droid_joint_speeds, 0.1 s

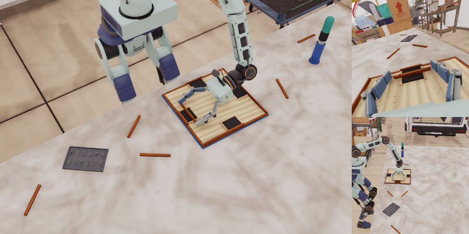R joints -33 75 -13 83 -46 74 -26, 491 -49 30, -6 -94 -34, -100 6 0, 122. Torso joints 355. Base. Camera 1210 -573 1099, -53 34 -78, 55 83 -1

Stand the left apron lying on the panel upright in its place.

[0.00, -0.03, 0.00, 0.02, 0.00, 0.00, 0.00, 0.08, 0.000, 0.000, 0.000, 0.00]
